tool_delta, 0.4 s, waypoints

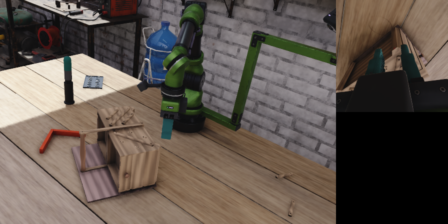R 55 501 777, 0 100 0, -8 0 -100, 32. Camera 708, 6 49 87, 99 -12 0

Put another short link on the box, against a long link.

R660516534500500452500
